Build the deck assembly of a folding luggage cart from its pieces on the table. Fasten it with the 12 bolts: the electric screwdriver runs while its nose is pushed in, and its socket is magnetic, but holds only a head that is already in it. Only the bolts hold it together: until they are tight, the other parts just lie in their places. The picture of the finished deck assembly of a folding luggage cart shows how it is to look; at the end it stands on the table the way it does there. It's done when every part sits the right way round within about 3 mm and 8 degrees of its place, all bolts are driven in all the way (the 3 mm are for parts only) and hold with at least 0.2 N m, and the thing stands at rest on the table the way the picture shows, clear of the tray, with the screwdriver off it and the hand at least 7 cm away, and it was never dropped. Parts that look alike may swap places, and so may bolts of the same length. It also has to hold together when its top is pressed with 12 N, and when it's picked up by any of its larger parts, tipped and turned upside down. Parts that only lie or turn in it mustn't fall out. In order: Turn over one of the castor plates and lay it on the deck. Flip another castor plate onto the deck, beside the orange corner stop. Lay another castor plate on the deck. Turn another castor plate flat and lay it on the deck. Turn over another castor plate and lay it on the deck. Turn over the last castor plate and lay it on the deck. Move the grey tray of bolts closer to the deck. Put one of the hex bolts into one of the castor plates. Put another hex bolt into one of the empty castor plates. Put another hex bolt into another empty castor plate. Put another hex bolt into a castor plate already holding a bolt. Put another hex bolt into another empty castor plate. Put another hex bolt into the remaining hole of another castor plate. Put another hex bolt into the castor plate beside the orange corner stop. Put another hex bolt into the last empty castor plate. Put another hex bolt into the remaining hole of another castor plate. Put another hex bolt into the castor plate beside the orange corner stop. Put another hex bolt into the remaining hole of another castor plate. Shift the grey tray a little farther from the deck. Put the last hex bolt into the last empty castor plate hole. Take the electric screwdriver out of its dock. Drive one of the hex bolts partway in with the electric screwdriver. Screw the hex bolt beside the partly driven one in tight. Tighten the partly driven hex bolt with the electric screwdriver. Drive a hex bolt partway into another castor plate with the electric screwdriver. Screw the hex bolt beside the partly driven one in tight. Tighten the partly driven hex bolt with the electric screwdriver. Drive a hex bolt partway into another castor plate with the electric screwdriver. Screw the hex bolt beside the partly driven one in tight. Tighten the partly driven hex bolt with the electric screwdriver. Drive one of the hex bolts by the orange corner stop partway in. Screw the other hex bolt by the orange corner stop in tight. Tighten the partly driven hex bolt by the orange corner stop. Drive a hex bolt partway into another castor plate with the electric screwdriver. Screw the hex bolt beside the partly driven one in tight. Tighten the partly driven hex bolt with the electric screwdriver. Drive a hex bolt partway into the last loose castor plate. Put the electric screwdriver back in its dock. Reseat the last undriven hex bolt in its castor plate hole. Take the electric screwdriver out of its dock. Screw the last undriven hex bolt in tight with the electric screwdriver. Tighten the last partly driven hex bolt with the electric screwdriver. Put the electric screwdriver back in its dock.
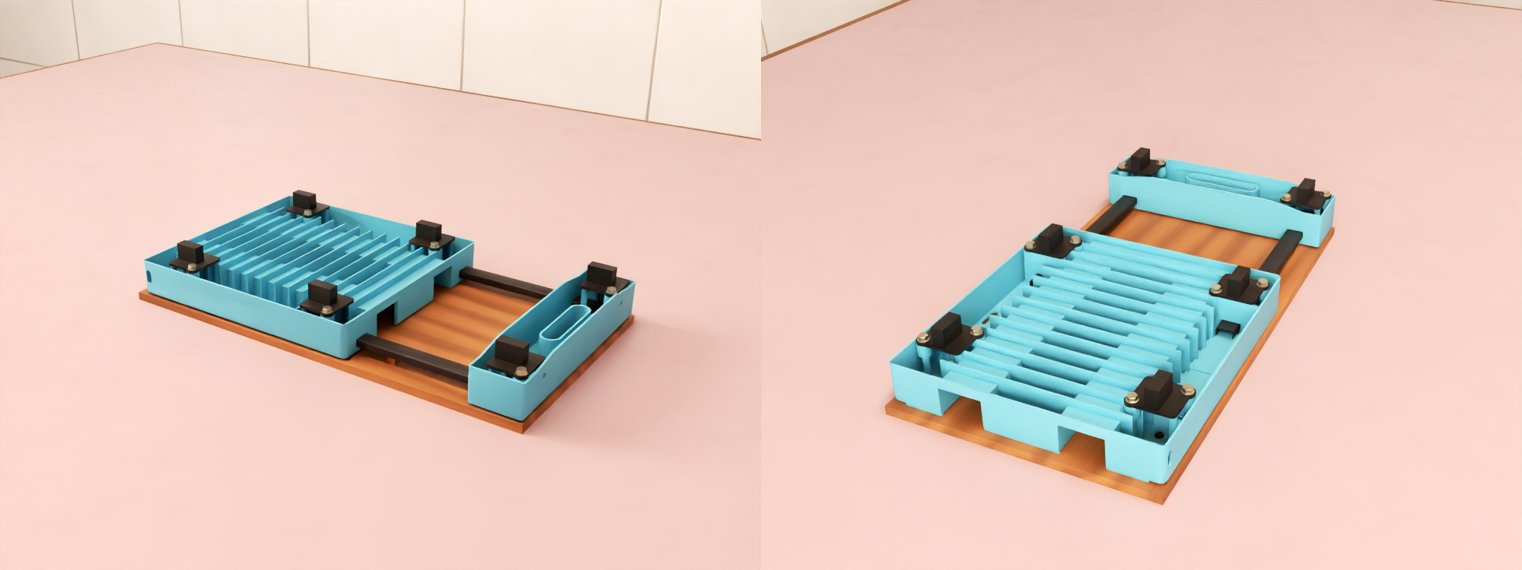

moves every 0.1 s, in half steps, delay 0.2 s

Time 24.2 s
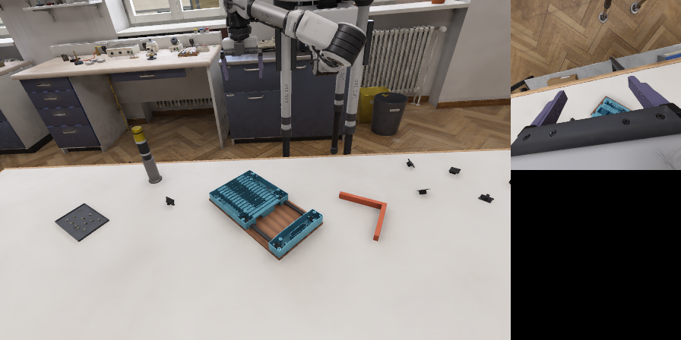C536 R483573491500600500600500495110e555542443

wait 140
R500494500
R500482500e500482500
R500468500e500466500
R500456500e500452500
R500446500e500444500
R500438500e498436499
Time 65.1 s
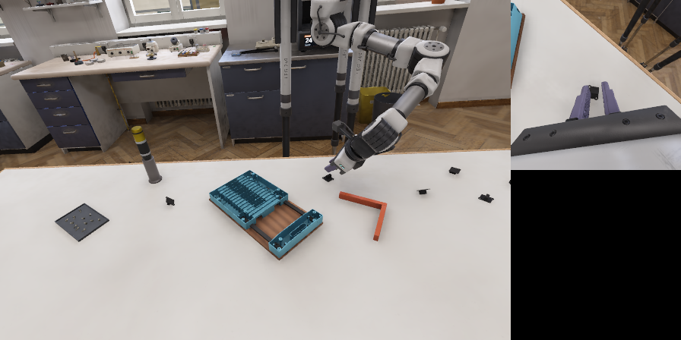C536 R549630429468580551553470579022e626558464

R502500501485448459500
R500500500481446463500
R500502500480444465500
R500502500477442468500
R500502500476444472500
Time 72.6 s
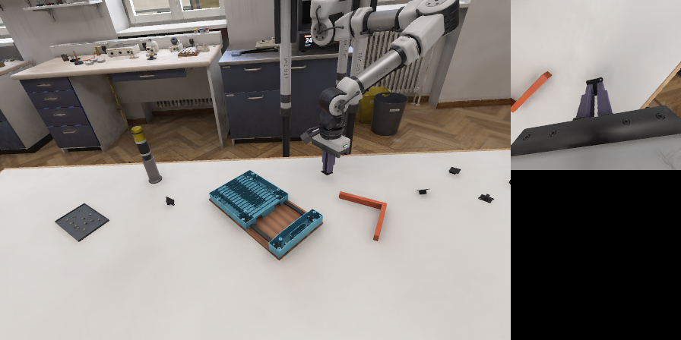C536 R545631428500600500438500578007e619531458

R444478474500434500500
R442486472500434500500
R438492471500434500500
R437496473500434500500
R437500473498432499500
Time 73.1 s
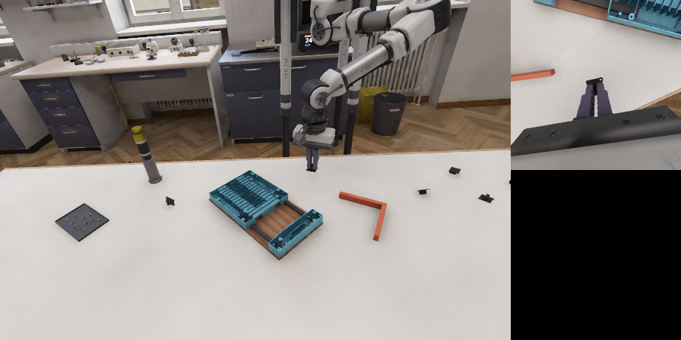C536 R530625421500600500404500529007e607531449

R435502472498432499500
R435506472499434502500
R433508470499434502500
R438510471500438500500
R445510475500446500500
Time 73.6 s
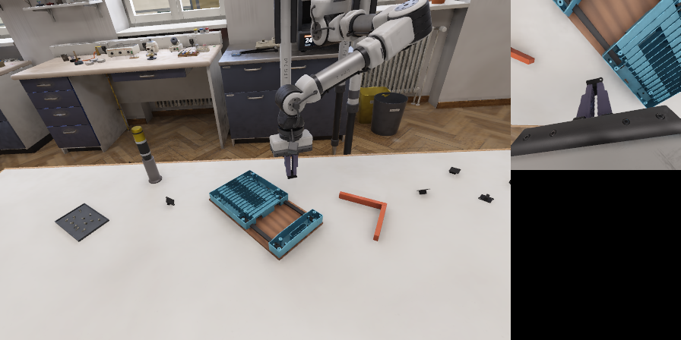C536 R513625413500600500405500469007e590534442

R459510481499458502500
R472506487499472502500
R485504493500484500500
hold
hold
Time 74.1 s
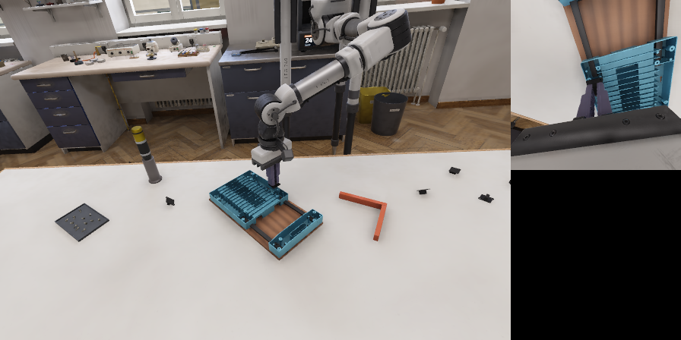C536 R502627408500600500424500435007e580537439

hold
hold
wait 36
R503500497
R507502495
R511508493
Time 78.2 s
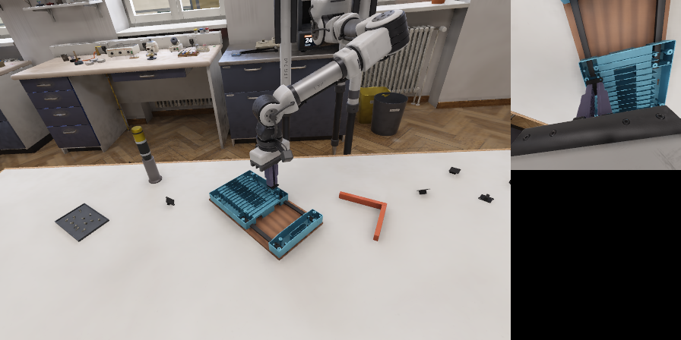C536 R502628408500600500425500434007e580537439

R516518490499500502500
R515522492
R509520495
R503514500
R500508500
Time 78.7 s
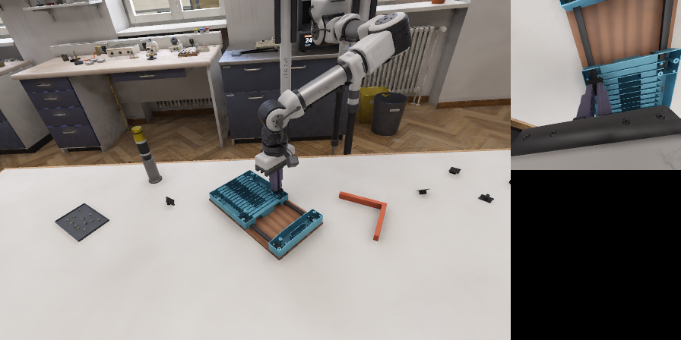C536 R505632406499600500425499434007e582539439

R499504502
R500504500
hold
hold
hold
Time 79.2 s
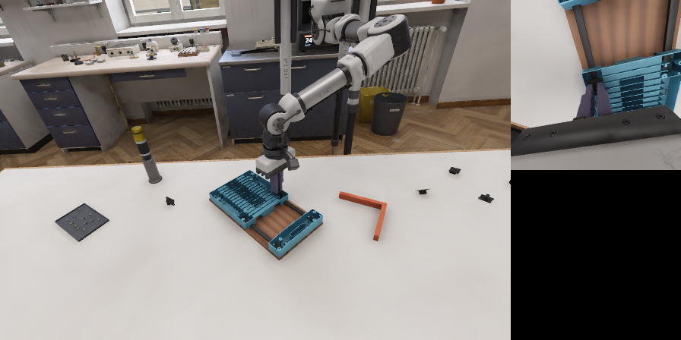C536 R505633406499600500425499434007e582540439

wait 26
R500500500500500500514
R500500500500500500509
hold
hold
hold
hold
hold
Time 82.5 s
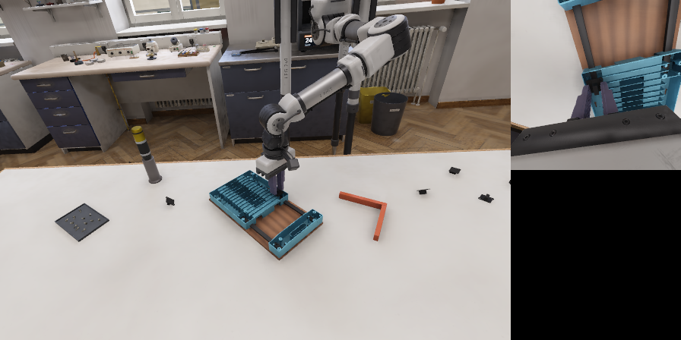C536 R505633406499600500425499434016e582540439

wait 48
R500492500
R500480500500500500530
R514468502
R533460504500496500500
R562464507501484498500
R586472509503470497500
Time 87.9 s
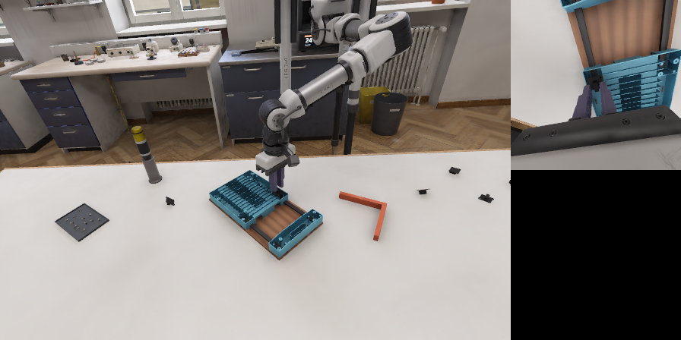C536 R507628406499600500425499434016e586536440

R602482512504462495500
R605488512504460495500
R605494512504460495500
R606496510503458497500
R606498510503460497500
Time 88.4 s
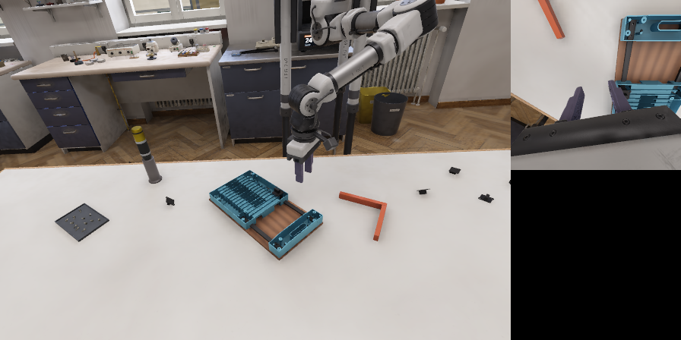C536 R531622409502600502448502415046e604528449

R606498510502462494500
R606500513502462494500
R606500513502462494500
R606502513502464494500
R606504513501466496500
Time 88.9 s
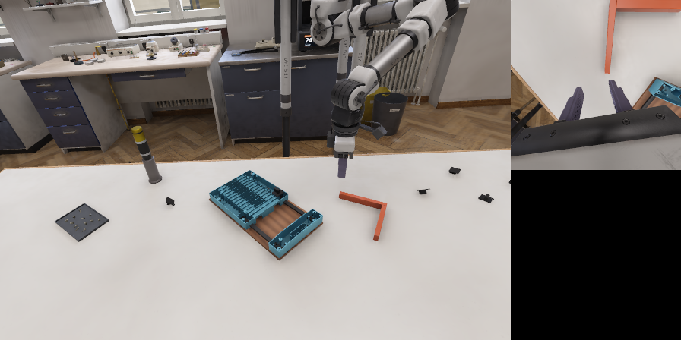C536 R559622412504600505482505402046e621523461

R605504512501466496500
R605504512500464494500
R608506512501464493500
R608506512501466493500e534500547
R606506513500466494500
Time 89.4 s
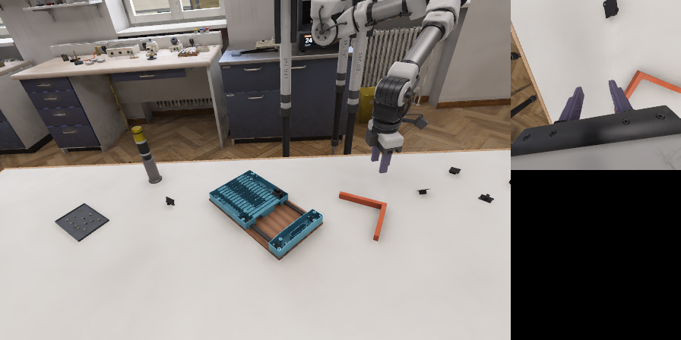C536 R587623415507600507515506401046e632520474

R605506515500466494500
R603506514500466494500
R603508511500466494500
R605510512501466493500
R605510512501468493500
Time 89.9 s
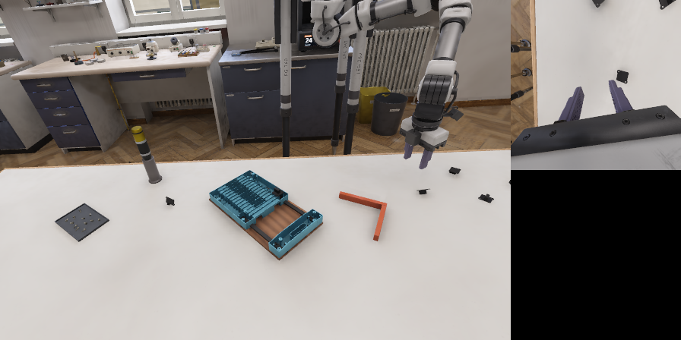C536 R615625418509599509545504411046e639520486

R598510511498470493500
R586510509498474493500
R566510508500480494500
R543508505500488497500
R522504502498494499500
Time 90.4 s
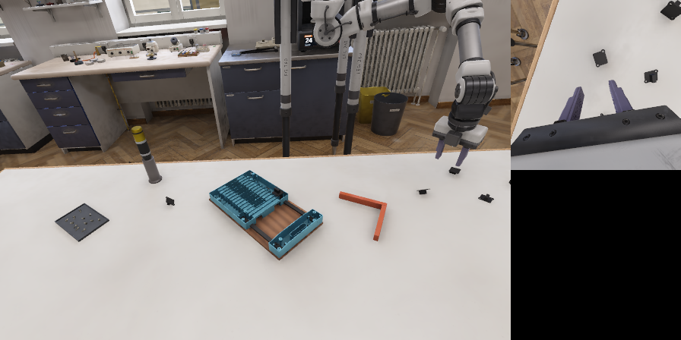C536 R640627421512599512568501426046e642522491

hold
hold
hold
hold
hold
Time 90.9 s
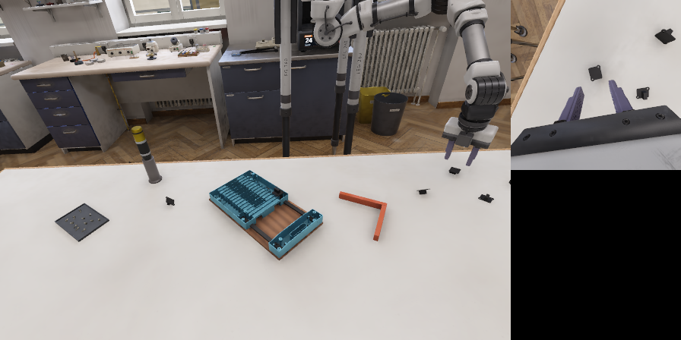C536 R644628422512599512571500429046e643523492

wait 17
R503504503
R506510502
R508520506500498500500
R509530508
R509536508
R506538505
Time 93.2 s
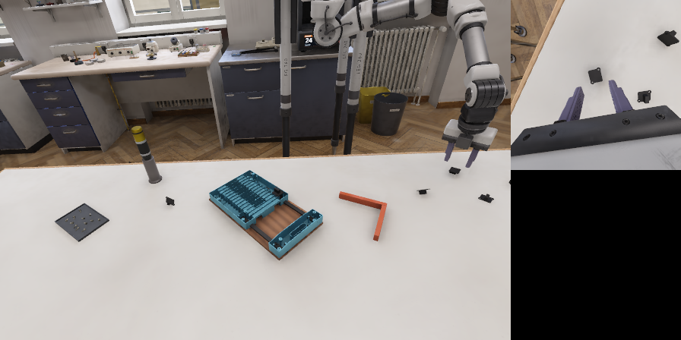C536 R646632423512599512571500430046e644525492

R503534503
R502526501
R501516498
R500512500
hold
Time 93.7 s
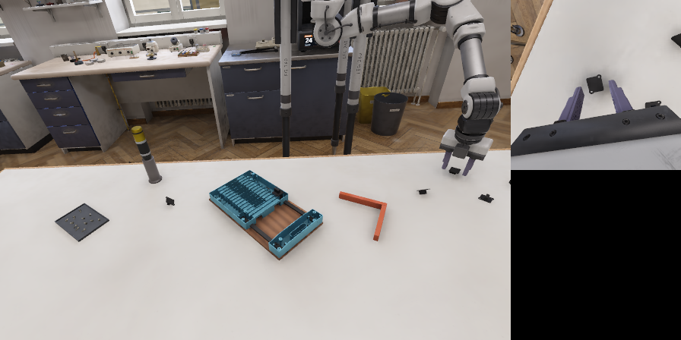C536 R647640424512599512571500430046e644530490

hold
R500500500500500500460
R500500500500500500460
R500500500500500500460
hold
R500500500500500500467
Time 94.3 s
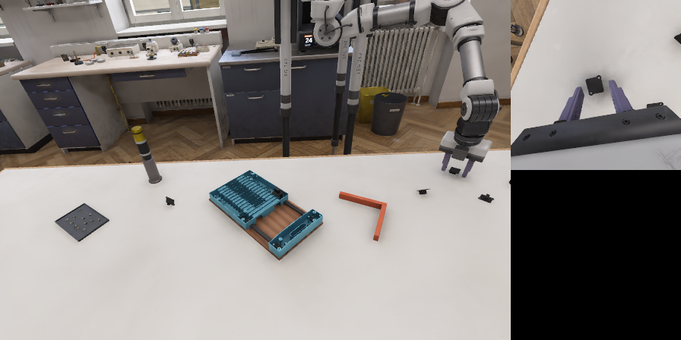C536 R647641424512599512571500430033e644531490

hold
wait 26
R500492500
R497482500
R486470501503504503500
R469462503505512507500
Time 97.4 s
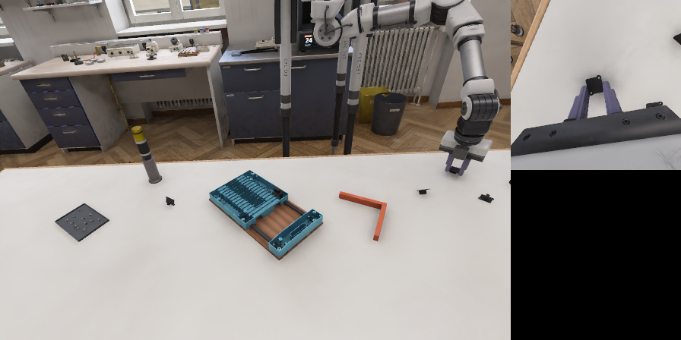C536 R647639424512599512571500430026e644529491

R446464505508528515500
R427472506512544523500
R412482505513554532500
R410490505513558534500
R405496507510560535500e503534490
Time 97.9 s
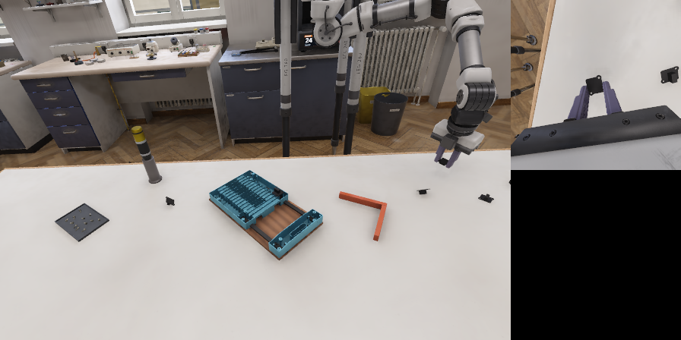C536 R631631425501598518546515413026e644527491

R403498507506558536500
R400502507503558539500
R398504506503556539500
R396508506501556540500
R398512506498554540500
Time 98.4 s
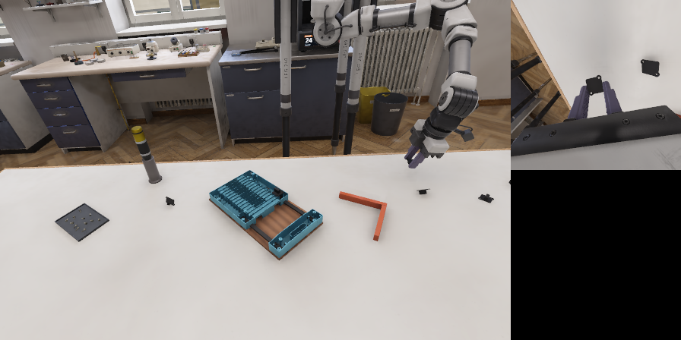C536 R605631427481594529487527404026e643536487

R404512506495548540500
R414512506493542536500
R422512505494536532500
R431512505494532526500
R445514503495524522500
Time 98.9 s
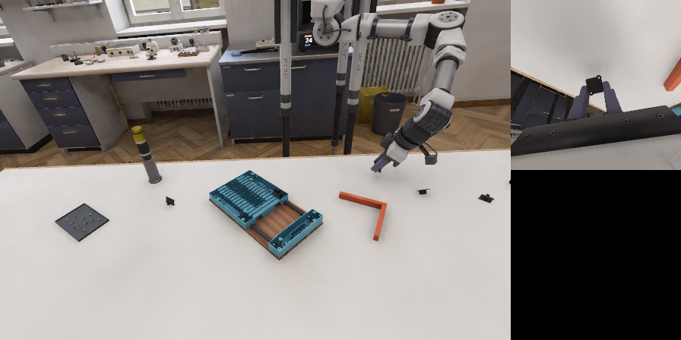C536 R581634428465586537442511419026e641550481

R459514502495518519500
R477514502497510510500
R492516501499504504500
R498514499
R500512500
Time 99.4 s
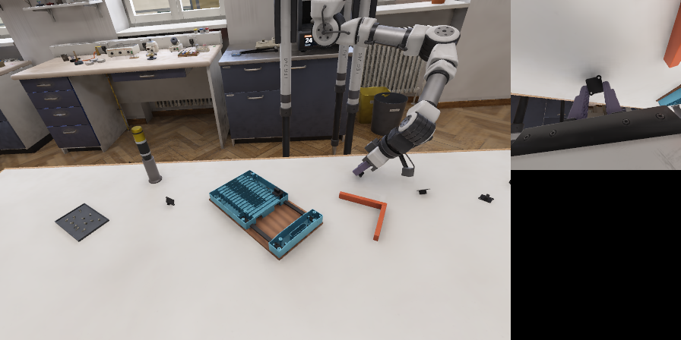C536 R572638429459582540430500429026e639557479

hold
hold
R500500500
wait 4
R500500500500500500520
hold
hold
hold
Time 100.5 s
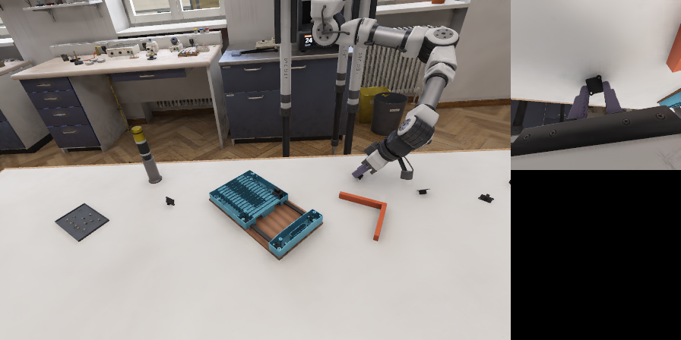C536 R572639429459582540430500428026e638558478

hold
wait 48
R500498500
R500488500
R500476500e505492507
R500458500497504500500
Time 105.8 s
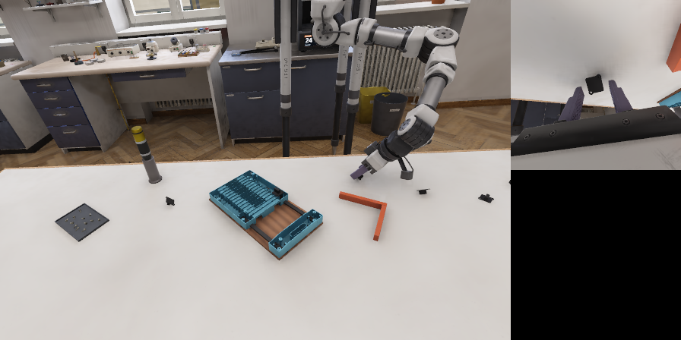C536 R572639429459582540430500428046e638557478

R500450500492510501500
R500458500476528501500
R500474500465546502500
R500486500460556501500
R498490499460558501500
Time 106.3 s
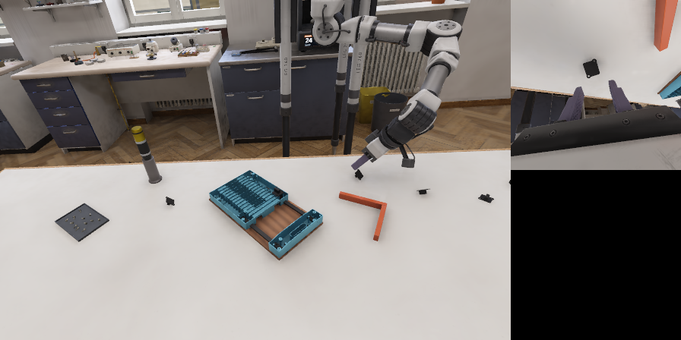C536 R572629429464586535421491440046e641550481

R500492500463560498500
R499494502464560493500
R499494502466560490500e502482504
R500494500469562490500
R500496500473564488500
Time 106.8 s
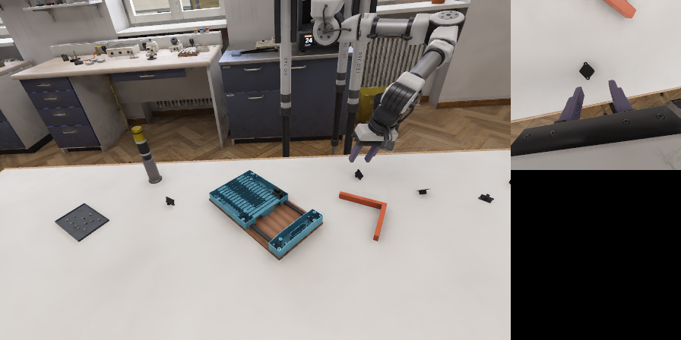C536 R571626429481597518402482495046e642545483

R500496500476564485500
R499500502477564484500
R500498500480564480500
R500498500482562477500
R499500502484562476500
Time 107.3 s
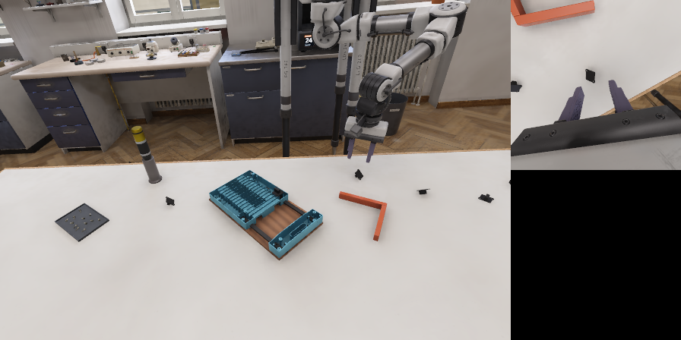C536 R571626430500600500416500554046e640538481

R499500502486564473500
R500498500489564470500
R500500500492562470500
R500500500494560466500
R500500500497558463500
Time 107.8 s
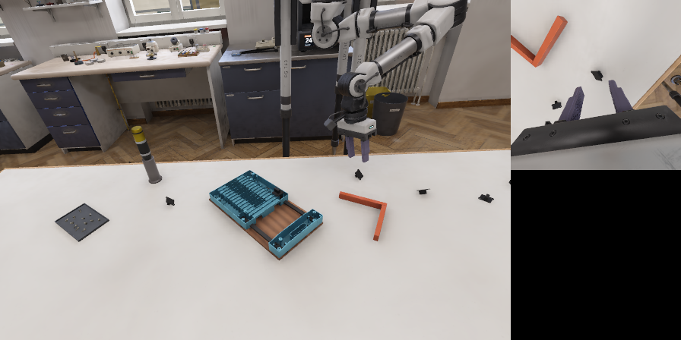C536 R572625430519596481462525589046e634529474

R499500502498558462500
R499502502499556460500e453480453
R502500501502556457500e463506456
R500502500506554455500
R499502502507550454500e448502456
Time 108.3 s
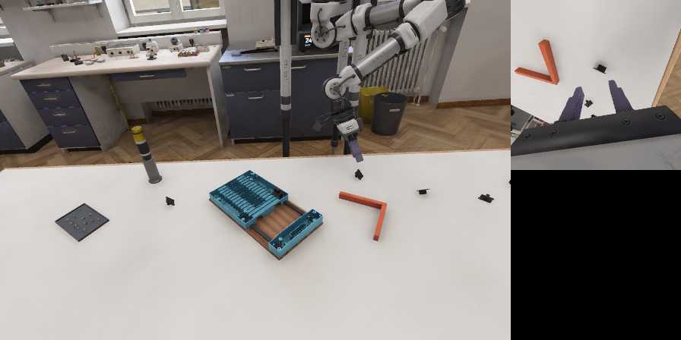C536 R572625430536586464523529593046e623524463

R500500500508544457500e458514463
R500500500508538460500e468520470
R500500500507526470500
R499500502504516480500
R500498500501508490500
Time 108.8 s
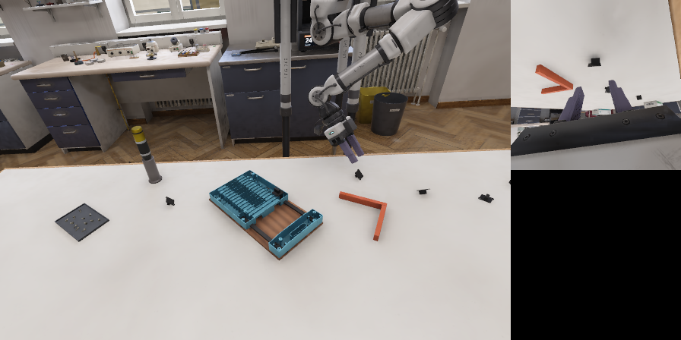C536 R572626430549572451566505575046e612527454

hold
hold
hold
hold
hold
hold
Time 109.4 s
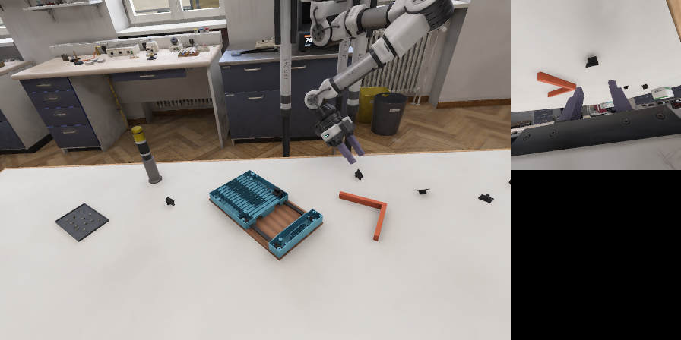C536 R572626430551569450570500572046e610527453

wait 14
R501504498
R504512495
R505524494500498500500
R506532492502496501500
R505538494
R504542495
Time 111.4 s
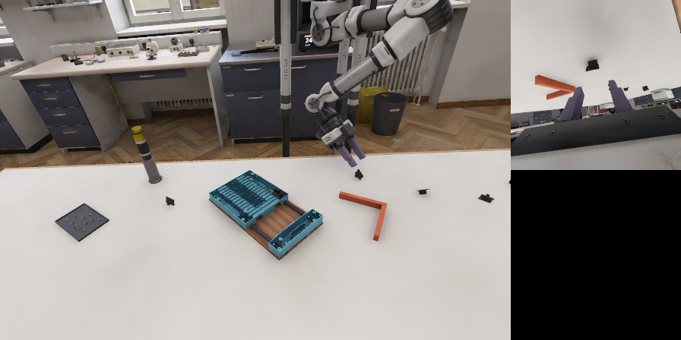C536 R573630429552570451569500573046e610530452

R501536498
R502528501
R500518500
R500512500
hold
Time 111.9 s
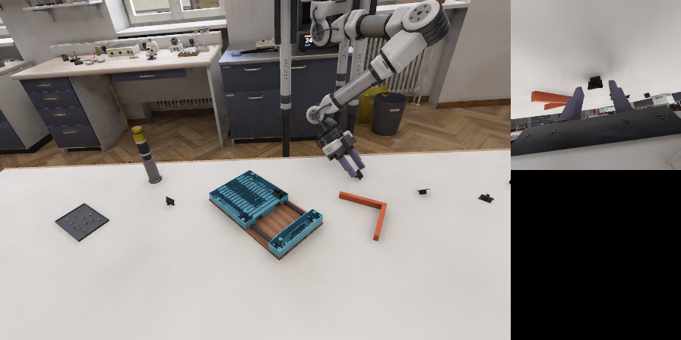C536 R573639428552570451569500573046e609536450

hold
R500500500500500500460
R500500500500500500460
R500500500500500500460
hold
R500500500500500500462
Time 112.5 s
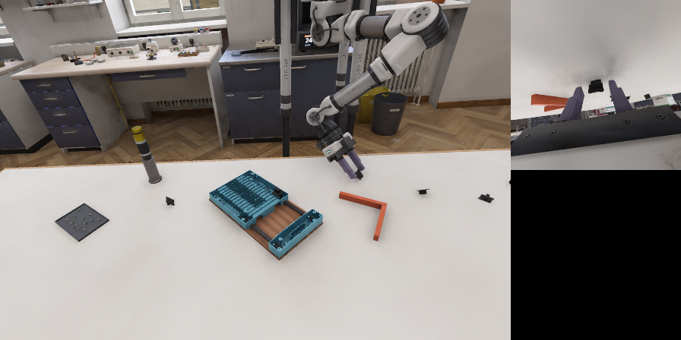C536 R573639428552570451569500573038e609537450

hold
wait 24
R500498500
R498490499
R497480500502500501500
R489478501511500512500
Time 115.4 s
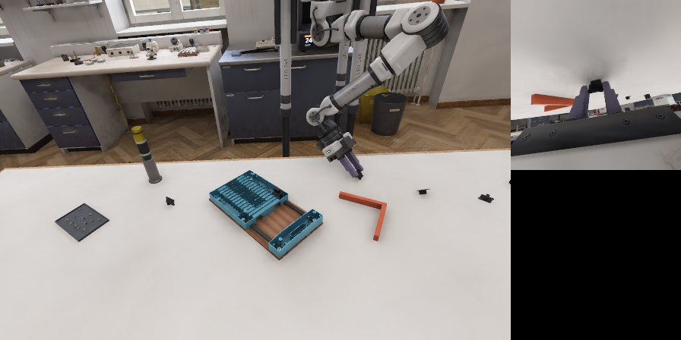C536 R573638428552570451569500573026e609536450

R482480500524500525500
R479486500536500535500e561460551
R476492501544500544500
R473496501547500550500
R470498501546500551500
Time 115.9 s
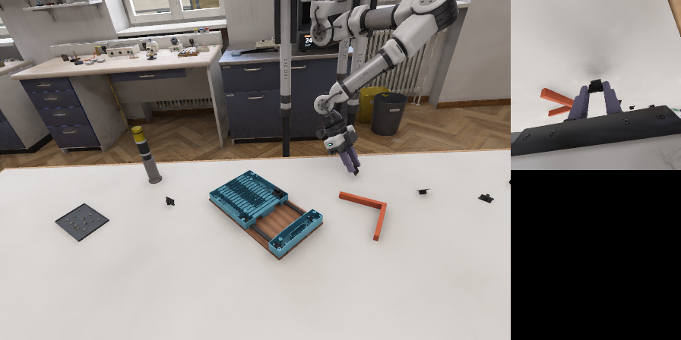C536 R569634428533590470568499573026e620527459

R469500500546500551500
R467502499546498551500e544552532
R467504499546498551500
R466506500546500551500
R466506500547500550500
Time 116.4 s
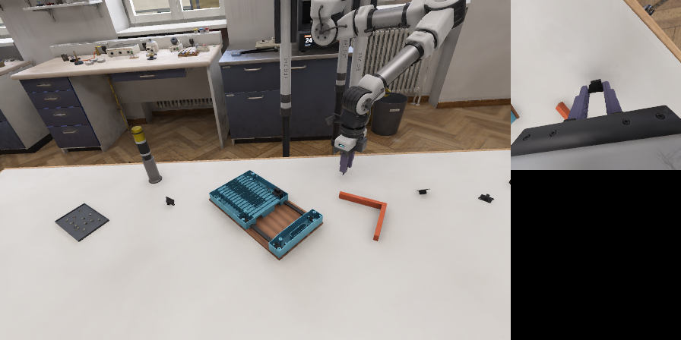C536 R560634428489599511568499573026e632535469

R466506500547500550500
R465508502545500548500
R467508501544500547500
R473510501536500541500
R480512502527500530500
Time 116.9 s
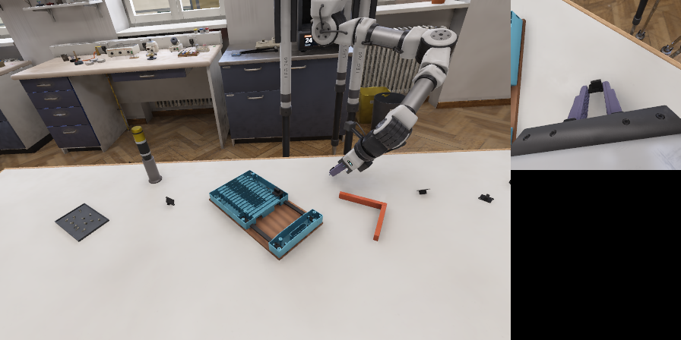C536 R552636428449571548568499573026e630562469

R487514503514500514500
R496514502
R500512500
R501510498
hold
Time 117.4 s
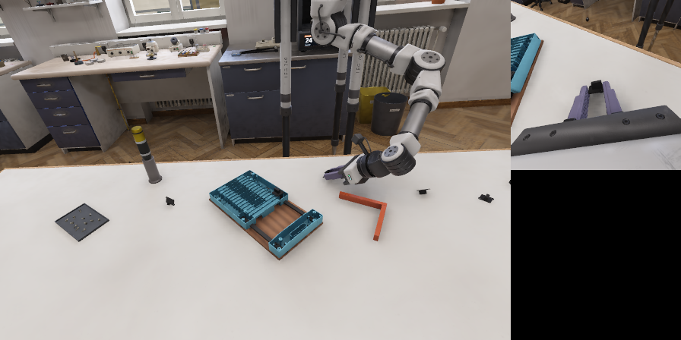C536 R549639429440557556568500573026e626571468

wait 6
R500500500500500500520
hold
hold
hold
hold
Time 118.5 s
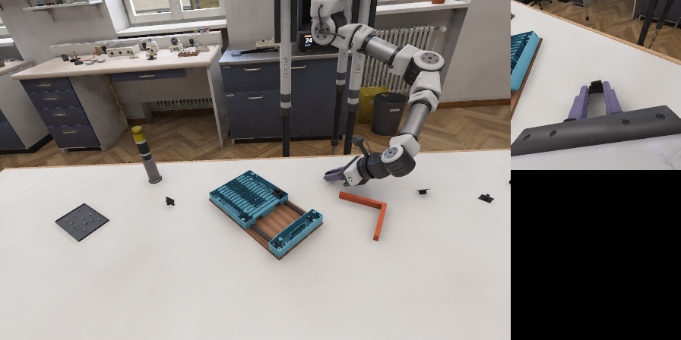C536 R549640429440557556568500573026e626571468

hold
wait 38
R500494500
R500484500500500500476
R500468500497502500500
R501456498492506501500
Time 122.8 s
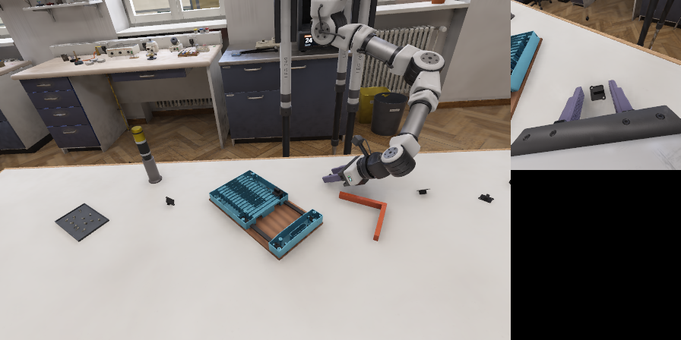C536 R549639429440557556568500573046e626571468

R501462498476516504500
R500478500458528504500
R497490500448538503500
R500494500446542502500
R500498500448546500500
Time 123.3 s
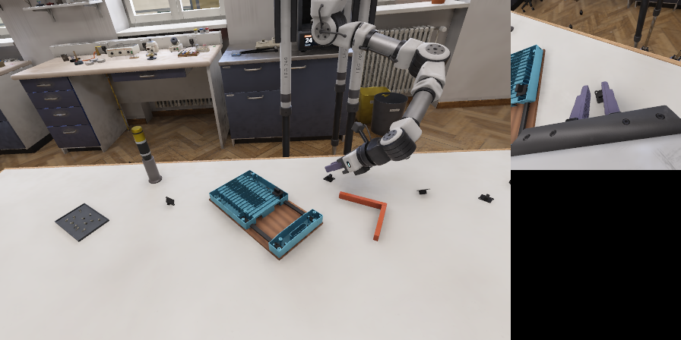C536 R549631429447568550578516560022e630564469

R501498498449548499500
R498500499453550497500
R500500500455550494500
R500502500458552491500
R500502500461554488500
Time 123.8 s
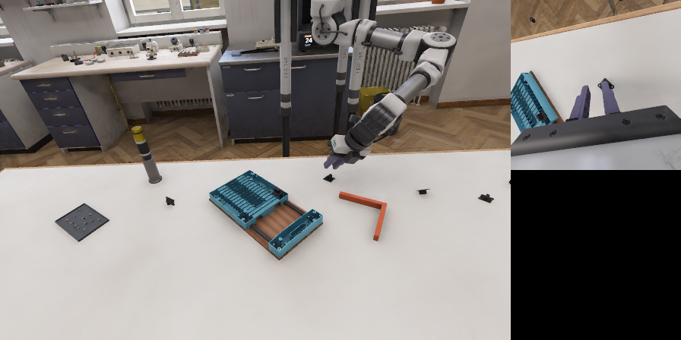C536 R549630428466588532594532509022e632556470

R498502499463556485500
R498502499464558483500
R498502499470554483500
R500502500476548482500
R500500500483536486500
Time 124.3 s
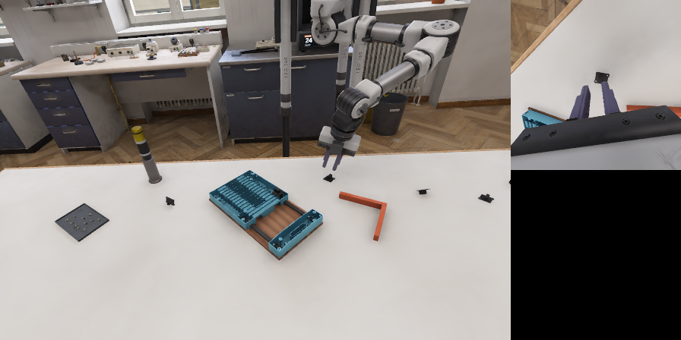C536 R549631428489599511587514452022e629547465

R500500500489524491500
R501500498494512495500
hold
R500500500
hold
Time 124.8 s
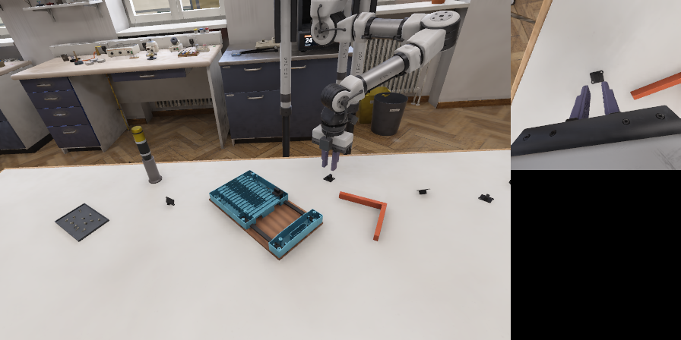C536 R549631428500600500573500432022e627543463

hold
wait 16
R500506500
R501512498
R501524498500498500500
R503536497
